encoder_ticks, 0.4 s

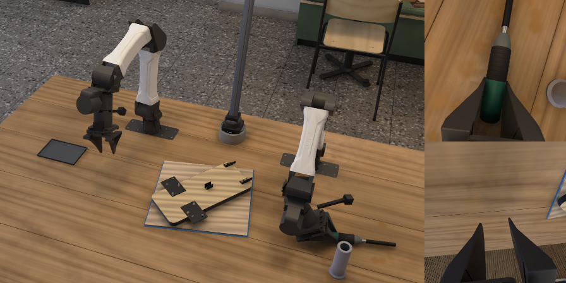R joints -8 -13 118 50 82 -16, 333 -326 113, 41 8 -91, -17 98 1, 40. L joints 0 23 113 50 121 -79, 366 426 19, -9 52 -85, 99 17 0, 30. Camera 1355 363 1150, -73 -24 -64, -32 95 1
1959,1905,3396,2621,2982,1866,40,2047,2307,3337,2617,3429,1154,30

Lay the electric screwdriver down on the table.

1959,1905,3396,2621,2982,1866,40,2047,2307,3337,2617,3429,1154,48
